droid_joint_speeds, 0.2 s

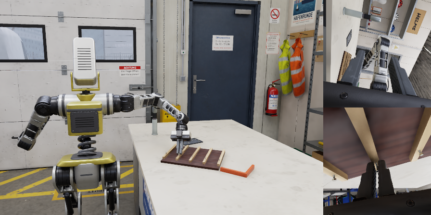R joints 88 43 110 115 -115 -49 70, -119 -500 801, -58 25 -77, -50 -86 10, 6. L joints 22 29 -10 111 -65 71 36, 399 73 971, 0 -100 0, 0 0 100, 40. Torso joints 307. Base. Camera -1454 -124 1301, 96 -20 -17, -20 -98 0

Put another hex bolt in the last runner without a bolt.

[0.01, 0.00, -0.01, 0.02, 0.02, 0.02, -0.02, 0.81, 0.00, 0.00, 0.00, 0.00, 0.00, 0.00, 0.00, 0.64, 0.000, 0.000, 0.000, 0.00]
